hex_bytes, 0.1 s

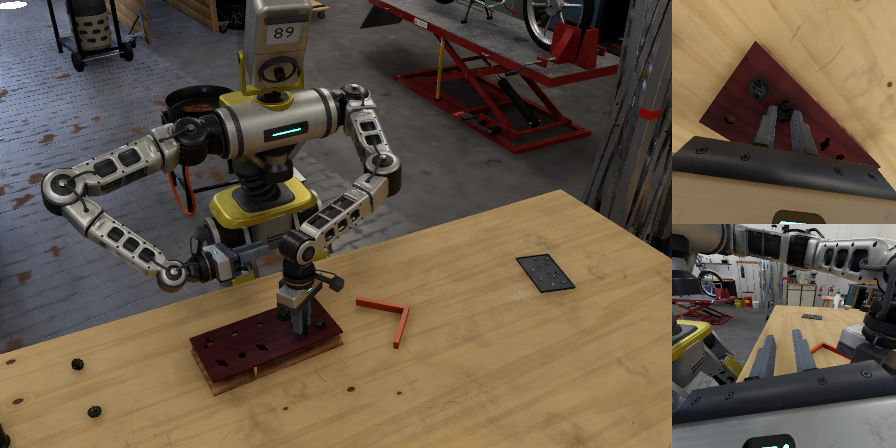R -167 844 1185, 87 -1 49, 47 -26 -84, 24. L -73 965 1065, 1 100 0, -50 1 -86, 21. Base. Camera 1794, 0 55 84, 100 0 0

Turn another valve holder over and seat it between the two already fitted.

800800800800800800C778007F781D800800800DD6800800800
